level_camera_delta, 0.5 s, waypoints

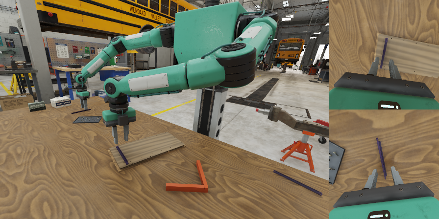R -578 364 1030, 0 100 -1, -76 1 65, 40. L -160 308 510, 0 100 -1, 83 0 56, 30. Base. Camera 1155, 1 33 94, 100 -4 0

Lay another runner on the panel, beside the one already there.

R500521500501500500478 L500500500 B500500500
